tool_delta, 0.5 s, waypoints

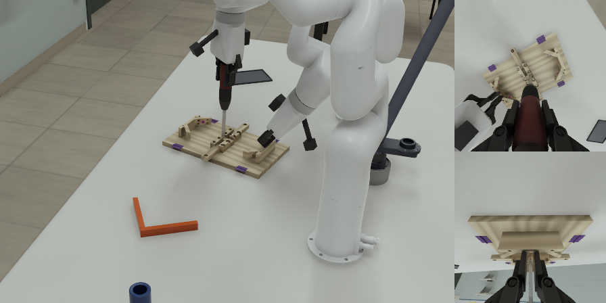R 142 821 1463, -48 83 28, -51 -1 -86, 11. L 23 673 1532, -4 100 -2, -51 0 86, 34. Camera 896, 2 51 86, 100 -4 0

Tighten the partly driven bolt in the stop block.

R504496507500501500501 L501498507501500500466
